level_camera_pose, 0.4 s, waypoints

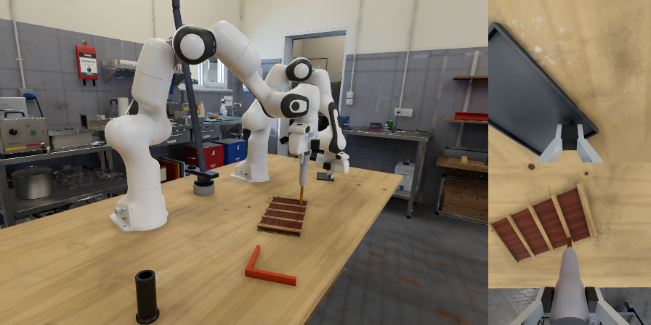R 242 244 1091, 2 100 -1, 59 0 80, 34. L 502 442 1558, 0 100 0, 61 0 -80, 0. Camera 464, 1 23 97, 100 -2 0
R561561523502600499559500580034 L625611639500600500561500420000

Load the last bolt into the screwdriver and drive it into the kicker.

R561561523501600499559500580025 L624607638500600500561500421008
